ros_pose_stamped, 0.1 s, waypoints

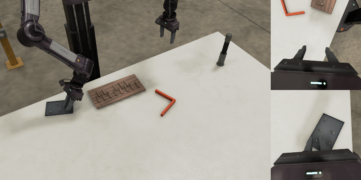R 380 -287 29, 10 -55 -83, -98 -18 0, 21. L 390 329 253, 0 -1 -100, -98 -17 0, 68. Base. Camera 1350 -430 1148, -59 34 -74, 50 86 0
right_pose: {position: {x: 0.3800, y: -0.2872, z: 0.0290}, orientation: {x: 0.732, y: -0.614, z: 0.227, w: 0.188}}
right_gripper: {position: 0.0211}
left_pose: {position: {x: 0.3896, y: 0.3287, z: 0.2533}, orientation: {x: 0.766, y: -0.642, z: 0.002, w: 0.002}}
left_gripper: {position: 0.0680}
base: {forward: 0.0000, left: 0.0000, turn_left: 0.000}

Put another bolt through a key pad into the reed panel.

right_pose: {position: {x: 0.3796, y: -0.2876, z: 0.0235}, orientation: {x: 0.732, y: -0.614, z: 0.227, w: 0.188}}
left_pose: {position: {x: 0.3897, y: 0.3287, z: 0.2533}, orientation: {x: 0.769, y: -0.640, z: 0.003, w: 0.005}}
base: {forward: 0.0000, left: -0.0005, turn_left: 0.000}
